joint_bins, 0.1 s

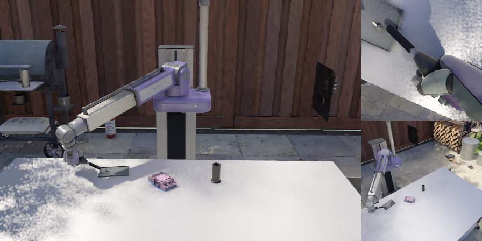R joints 40 78 290 -16 -99 -31, 502 -463 46, -89 10 -45, 44 -11 -89, 0, tips 36 65 102, 19 31 76, 6 29 74, -9 25 70, -21 27 70. Torso joints 655. Base. Camera 2155 97 877, -94 -3 -35, -3 100 0

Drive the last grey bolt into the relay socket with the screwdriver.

128 128 126 128 128 128 0 128 128 128 128 128 128 128 128 128 128 128 128 128 128 128 128 128 128 128
